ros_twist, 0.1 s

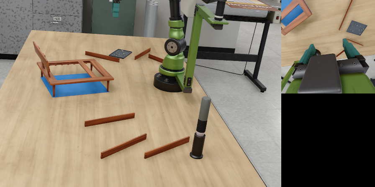R 289 -226 307, 0 0 -100, 0 -100 0, 94. Camera 432 1802 748, -14 -90 -40, -99 11 10

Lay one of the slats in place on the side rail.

twist: {linear: {x: 0.004, y: -0.021, z: 0.000}, angular: {x: 0.00, y: 0.00, z: -0.09}}
gripper: {position: 0.094}
